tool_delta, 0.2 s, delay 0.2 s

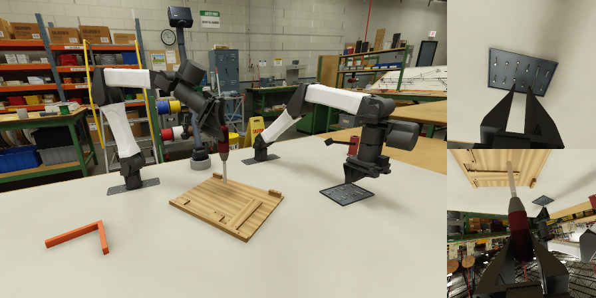R -10 171 606, 78 56 -28, 34 1 94, 35. L 412 345 617, 0 100 0, 93 0 38, 24. Camera 1161, -2 33 94, 100 5 0

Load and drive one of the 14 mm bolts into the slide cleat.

R500500500500500500490 L493506517500501495501
